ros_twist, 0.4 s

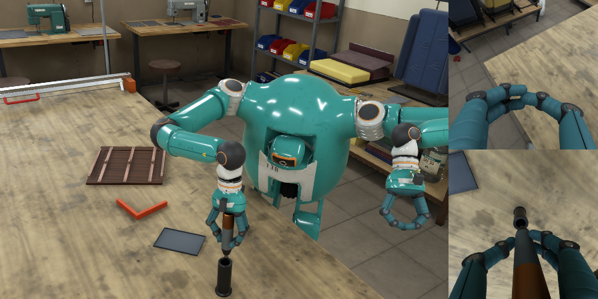R 554 -79 187, 13 5 -99, 9 99 6, 19, tips 0 -19 144, 12 17 146, -12 18 146. L 475 340 280, 63 13 -77, 21 -98 0, 0, tips 0 5 129, 12 -3 130, -12 -4 130. Base. Camera 1356 143 890, -85 -26 -47, -31 95 5

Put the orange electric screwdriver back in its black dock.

right_twist: {linear: {x: -0.003, y: -0.001, z: -0.038}, angular: {x: 0.00, y: 0.00, z: 0.00}}
right_gripper: {position: 0.005}
right_thumb: {thumb_x: 0.000, thumb_y: 0.000, thumb_z: 0.000}
right_index: {index_x: 0.000, index_y: 0.000, index_z: 0.000}
right_middle: {middle_x: 0.000, middle_y: 0.000, middle_z: 0.000}
left_twist: {linear: {x: 0.000, y: 0.000, z: 0.000}, angular: {x: 0.00, y: 0.00, z: 0.00}}
left_gripper: {position: 0.000}
left_thumb: {thumb_x: 0.000, thumb_y: 0.000, thumb_z: 0.000}
left_index: {index_x: 0.000, index_y: 0.000, index_z: 0.000}
left_middle: {middle_x: 0.000, middle_y: 0.000, middle_z: 0.000}
cmd_vel: {linear: {x: 0.000, y: 0.000}, angular: {z: 0.000}}
